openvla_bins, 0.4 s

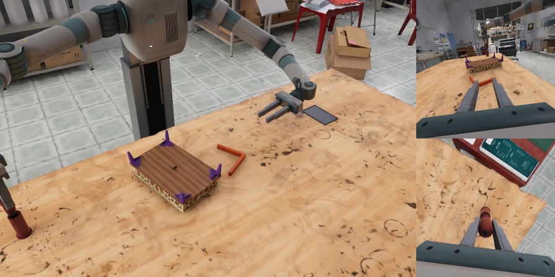R -609 189 1002, 0 79 62, -81 -37 46, 35. L 243 -93 1434, -82 49 -31, -56 -52 65, 40. Base. Camera 1684, 0 -79 -62

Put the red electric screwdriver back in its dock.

127 129 130 128 128 128 0 128 128 128 128 128 128 80 128 128 128
